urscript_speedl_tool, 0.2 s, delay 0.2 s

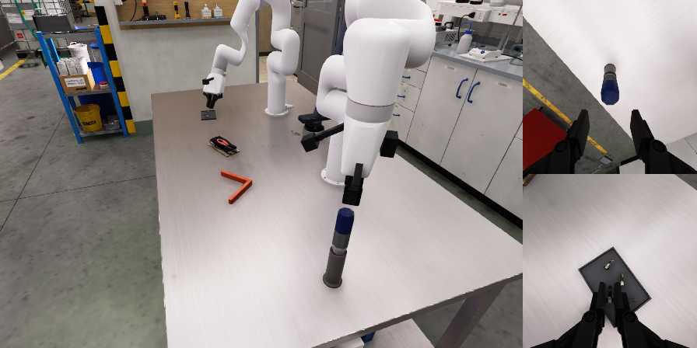R -268 582 1529, -24 81 -54, -91 0 41, 11. L 180 349 475, 0 100 0, 29 0 96, 54. Camera 645, 0 56 83, 100 0 0

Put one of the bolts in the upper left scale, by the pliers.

speedl(in_tool([0.013, -0.002, -0.021, -0.01, 0.00, 0.01]), a=5) # right
rq_move(254) # right
speedl(in_tool([0.000, 0.000, 0.000, 0.00, 0.00, 0.00]), a=5) # left
rq_move(100) # left
